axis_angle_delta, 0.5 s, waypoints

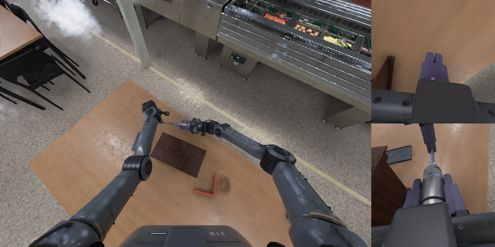R 529 21 140, 24 89 -38, 97 -26 0, 34. L 573 187 91, -3 -12 -99, 97 -26 0, 2. Base. Head 0 68. Camera 217 0 938, 38 0 -93, 0 -100 0

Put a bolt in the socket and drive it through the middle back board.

right position: 0.2 0.6 -0.1; rotation: 0.96 -0.24 0.16 0.4; gripper: 0.0
left position: 0.0 -0.1 0.0; rotation: -0.96 0.22 -0.17 0.2; gripper: 0.0
